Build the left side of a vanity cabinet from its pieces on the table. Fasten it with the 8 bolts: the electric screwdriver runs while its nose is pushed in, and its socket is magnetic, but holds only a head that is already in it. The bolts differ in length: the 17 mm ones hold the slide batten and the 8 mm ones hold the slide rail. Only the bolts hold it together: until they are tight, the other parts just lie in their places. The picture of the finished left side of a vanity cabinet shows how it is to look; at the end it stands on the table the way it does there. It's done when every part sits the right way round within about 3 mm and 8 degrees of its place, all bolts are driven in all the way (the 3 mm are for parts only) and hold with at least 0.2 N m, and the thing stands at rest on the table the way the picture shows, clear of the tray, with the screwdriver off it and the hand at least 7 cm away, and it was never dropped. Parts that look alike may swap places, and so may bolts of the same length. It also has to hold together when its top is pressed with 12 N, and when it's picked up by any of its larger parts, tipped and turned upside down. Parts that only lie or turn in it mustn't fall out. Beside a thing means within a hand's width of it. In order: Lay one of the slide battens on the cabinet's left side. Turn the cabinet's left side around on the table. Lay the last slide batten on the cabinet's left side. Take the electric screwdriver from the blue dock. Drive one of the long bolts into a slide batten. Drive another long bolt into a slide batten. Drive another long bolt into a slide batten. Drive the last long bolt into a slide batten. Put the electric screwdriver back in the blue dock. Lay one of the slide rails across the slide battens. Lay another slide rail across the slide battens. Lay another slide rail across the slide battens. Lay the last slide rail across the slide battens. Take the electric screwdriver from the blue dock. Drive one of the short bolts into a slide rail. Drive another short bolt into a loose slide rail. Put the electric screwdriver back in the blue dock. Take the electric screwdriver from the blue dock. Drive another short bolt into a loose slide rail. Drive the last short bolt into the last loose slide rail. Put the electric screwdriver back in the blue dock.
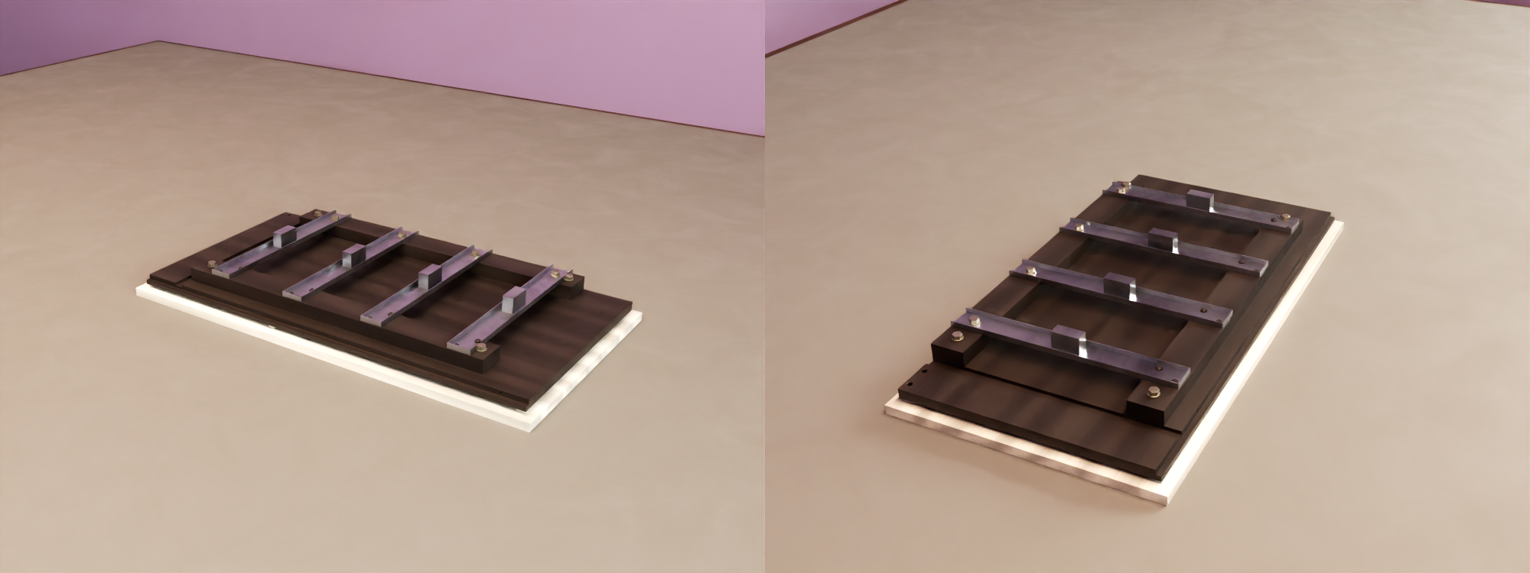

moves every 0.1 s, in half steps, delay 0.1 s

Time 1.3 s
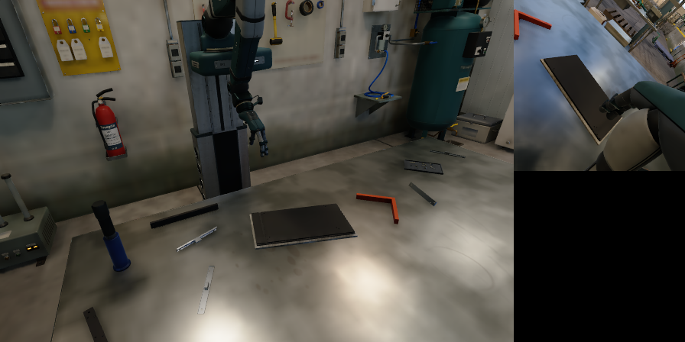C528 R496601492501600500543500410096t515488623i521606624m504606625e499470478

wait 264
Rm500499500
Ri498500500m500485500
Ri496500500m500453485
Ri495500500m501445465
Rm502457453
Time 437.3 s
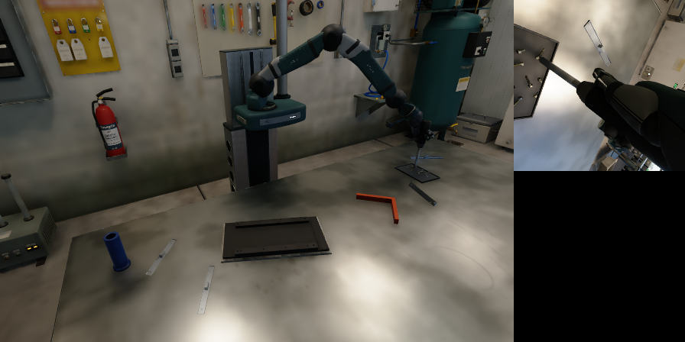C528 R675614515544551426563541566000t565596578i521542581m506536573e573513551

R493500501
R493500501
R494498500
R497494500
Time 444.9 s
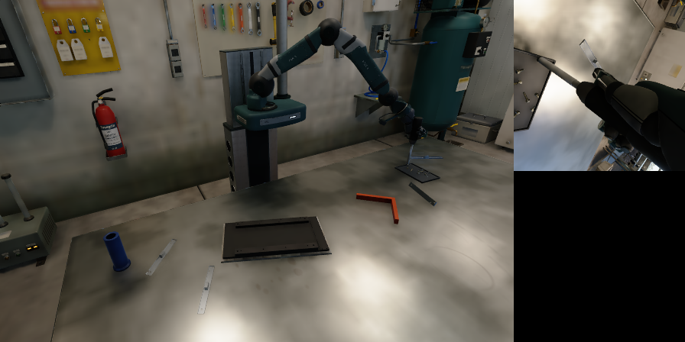C528 R670611523547551428560541568000t565596578i521541580m506536573e570508554

R478496526
R476500525500496500500
R481500518
R490500510
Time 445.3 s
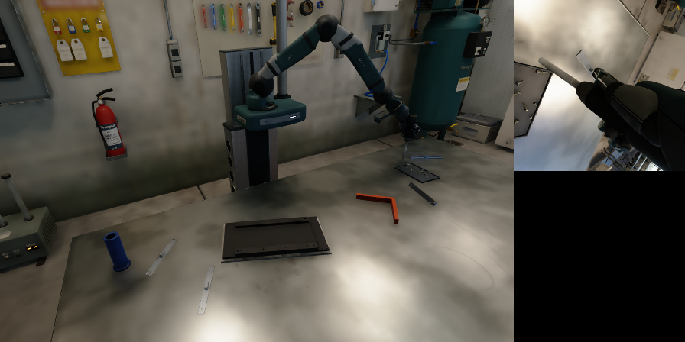C528 R667611527549550429559541569000t565596578i521541580m506536573e568505556

hold
R501498501501500501500
hold
R499498501
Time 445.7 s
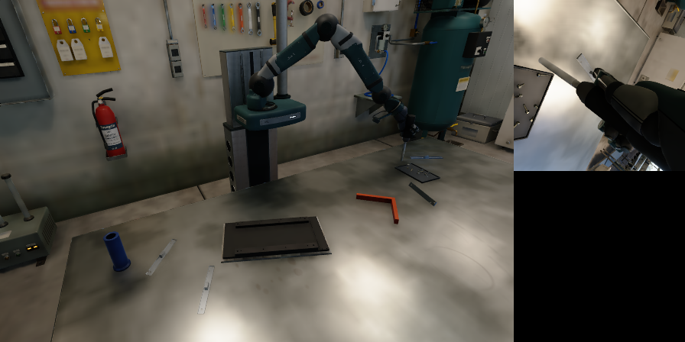C528 R666611528548551429559541570000t565596578i521541580m506536573e568505556

hold
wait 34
R497498491508508500500
R495500474517518501500
R487502454527532500500
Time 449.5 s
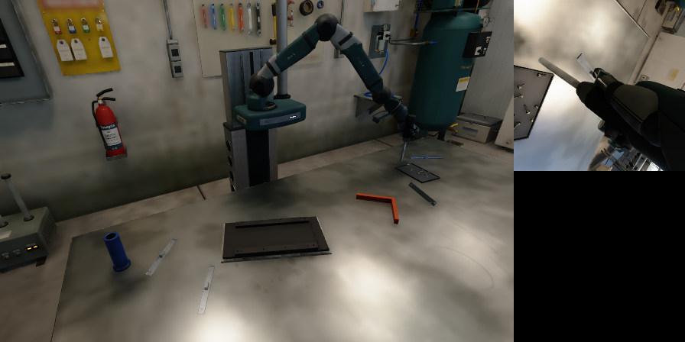C528 R666611525544555429563538568000t565596578i521541580m506536573e568505555

R479504440535542497500
R471508437540550496500
R464512438541552497500
R460516442540552496500
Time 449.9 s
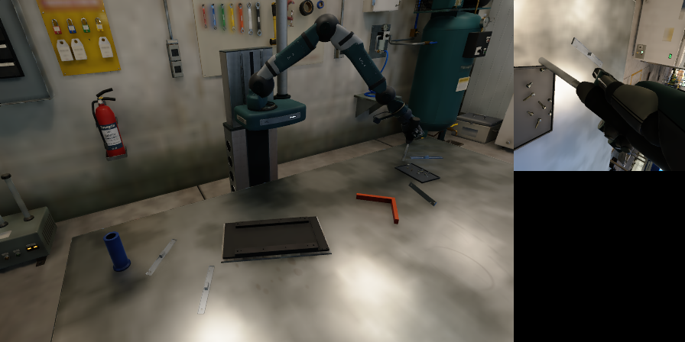C528 R660614514525570433582522553000t565596578i521541580m506536573e566505549

R455516449541552494500
R452522457540554493500
R452524466540554493500
R451530477540552493500
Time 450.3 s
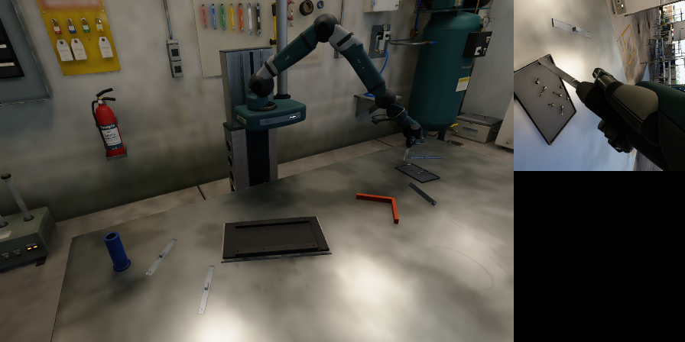C528 R650619505506587450597506522000t565596578i521541580m506536573e564505543

R449534490540552493500
R449542504540552490500
R449548512540552490500
R448552521540552490500
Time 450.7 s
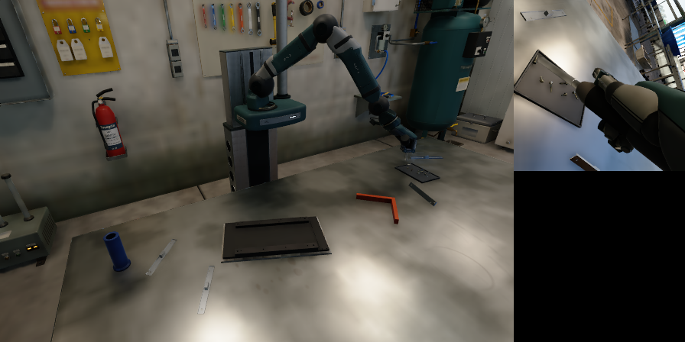C528 R639627505498597477599498485000t565596578i521541580m506536573e563506540

R451552524540552490500
R457550530539552491500
R463548537537548493500i500499492
R473538536531540493500
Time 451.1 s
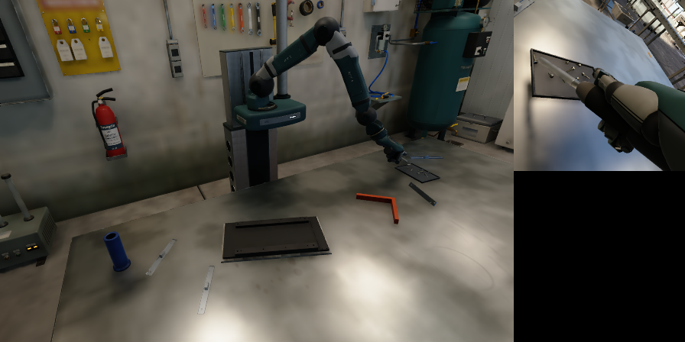C528 R630639511501600505586501449000t565596578i521541580m506536573e565509539

R484524526521530494500
R491512517513516496500
hold
hold
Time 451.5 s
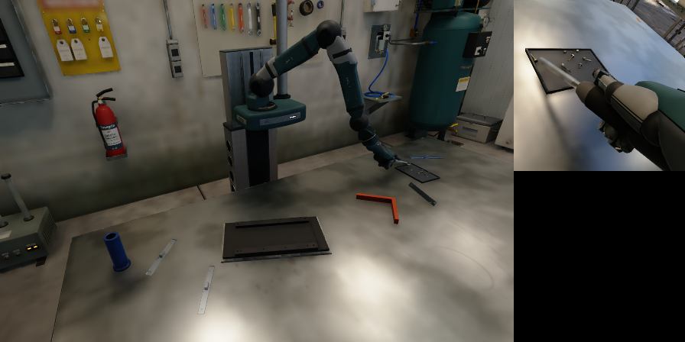C528 R627644517507598518576506435000t565596578i521540580m506536573e566510539

R500498500500500500500
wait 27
R500502500
R500506497501502499500
R500508497
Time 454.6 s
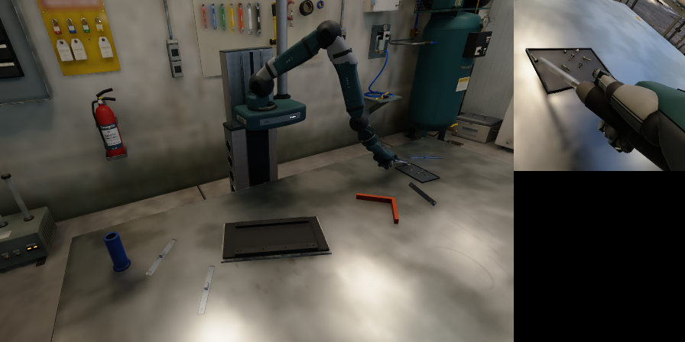C528 R627644516507598518576507435000t565596578i521540580m506536573e567511538

R499510499
R499508501
R499506501
R501504501
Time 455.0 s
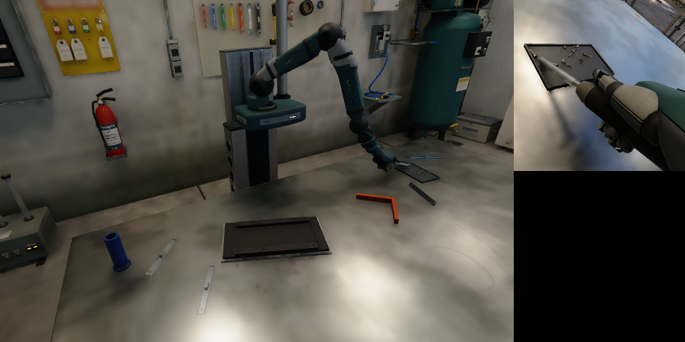C528 R627646516508598519575507434000t565596578i521540580m506536573e568513538

hold
R500502500
hold
R499502499
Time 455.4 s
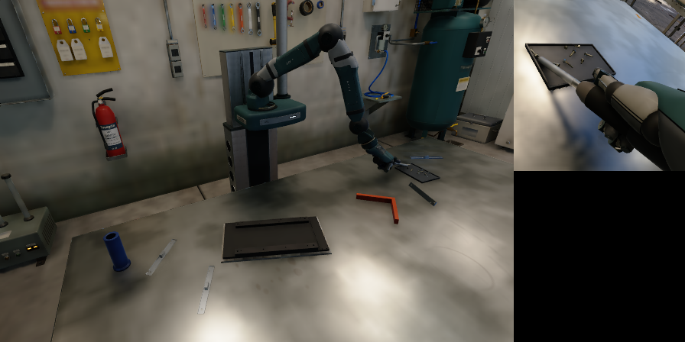C528 R628647517508598519575506434000t565597577i521540580m506536573e568513538

hold
hold
hold
hold
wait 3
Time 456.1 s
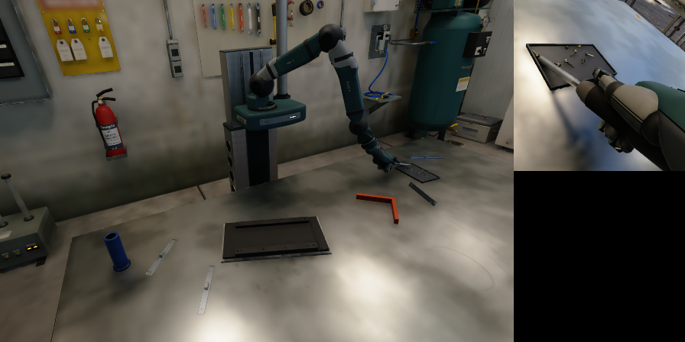C528 R628647517509598519575506434000t566597577i521540580m506536573e568513538

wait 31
R497500497
R496500498499498501500
R499498499
R503498500500498503500
R506498500
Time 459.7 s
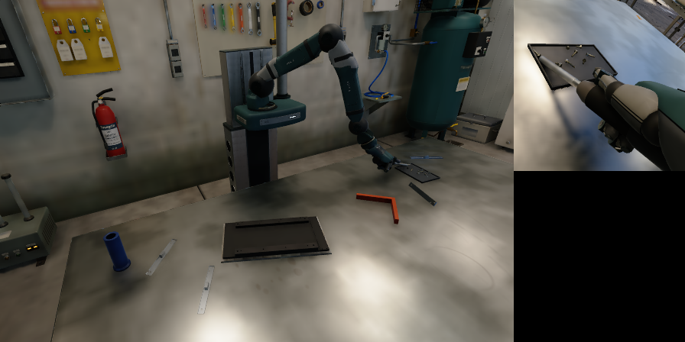C528 R628647517508598519575506435000t565597577i521540580m506536573e568513538

R504498499499498501500
R501498499
R504498499499498501500
hold
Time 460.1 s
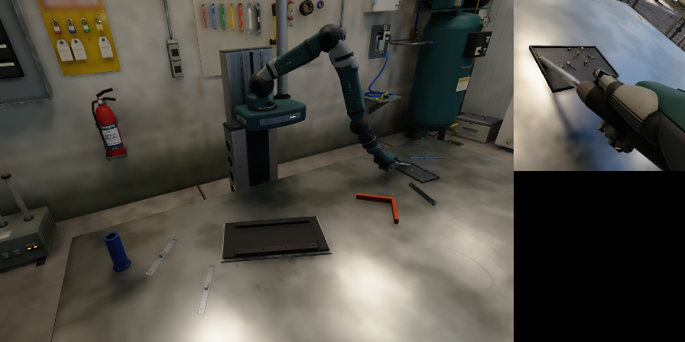C528 R629647518508598519576506435000t565597577i521540580m506536573e568514539

R504500499
R506500500
R506500500
R506500500499498501500
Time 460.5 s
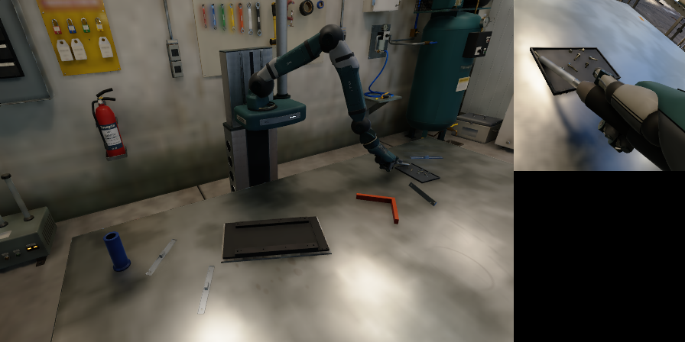C528 R630647518508598519576506435000t565597577i521540580m506536573e569514539

R503500500
R504500502
R504500502499498501500
R507500499497494500500
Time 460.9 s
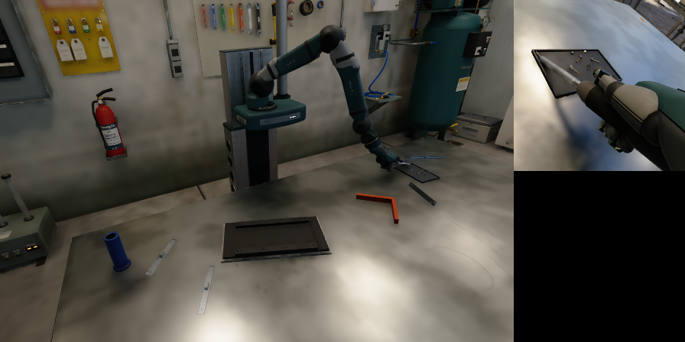C528 R632647518508598518577506436000t565597577i521540580m506536572e569514539

R506500495493492498500
R505502490486488494500
R506506486482486489500m499502491
R506504486479484487500
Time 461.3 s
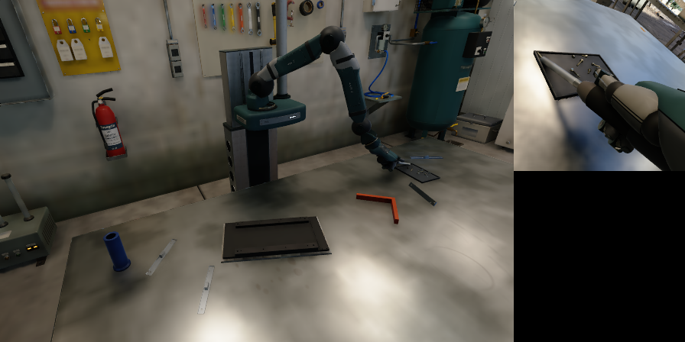C528 R633648516513599510581495442000t565597577i521540580m505535572e570516539

R506502486476484486500i501499492
R506502486476484486500
R508502488476486486500m500502490
R508502488475486488500i500499492
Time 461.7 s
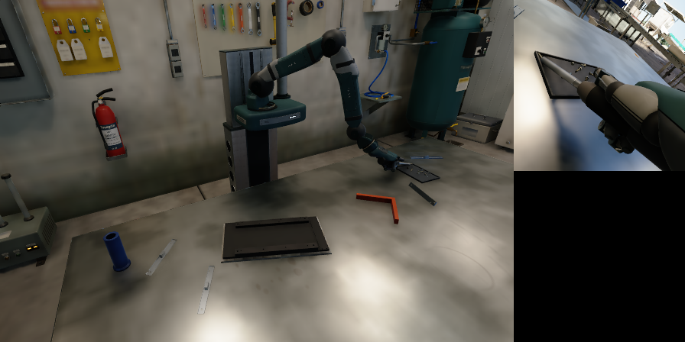C528 R635648513523597496585478452000t565597577i522539579m505535572e571519538

R509500489475486488500
R507498490475488488500
R506498492475488488500
R506498492475490488500
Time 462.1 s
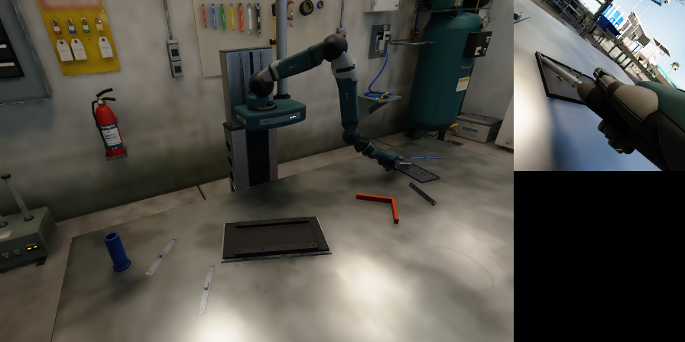C528 R636647511532593484585464462000t565597577i521539579m505534572e573523537

R506496492473490489500
R506494492473490489500
R506492492473490489500
R503494494479494492500
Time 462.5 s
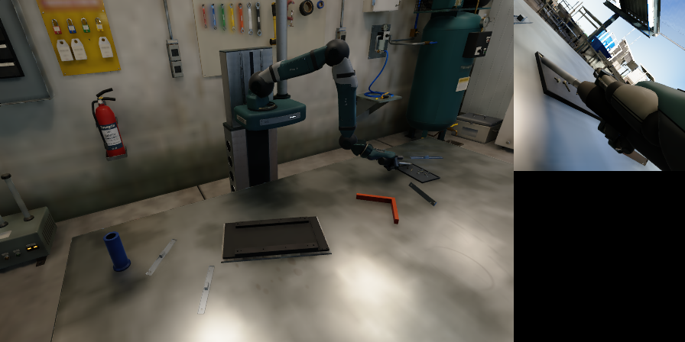C528 R638646509542585469583450477000t565597577i521539579m505534572e575528536

R503496497487496495500
R499500499499500501500
R497502500510502507500
R496504501515506510500
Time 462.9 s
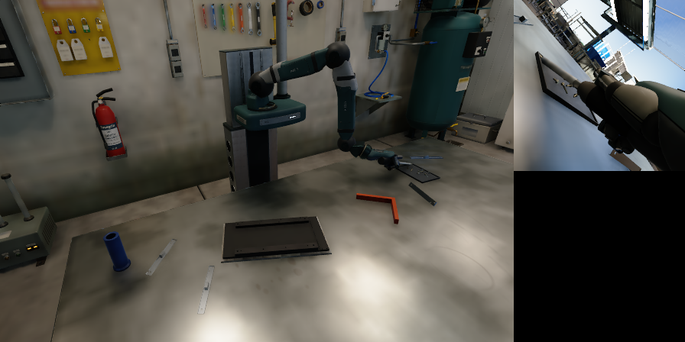C528 R638646509542586470584451475000t565597577i521539579m505534572e575528536

R494504503518506511500
R496502501518506511500
R496500501518506513500
R494500503518506513500
